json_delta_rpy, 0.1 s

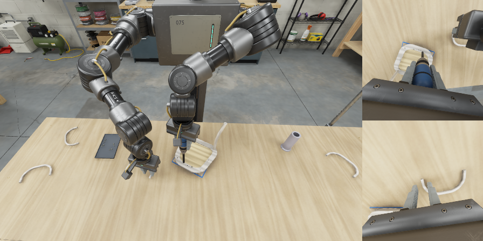R 607 -182 50, 1 0 -100, -24 -97 -1, 25. L 545 -35 173, 1 0 -100, -38 -93 0, 35. Base. Camera 910 -15 713, -67 -5 -74, -5 100 -2

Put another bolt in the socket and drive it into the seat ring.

{"left": {"grip": 0.00}}
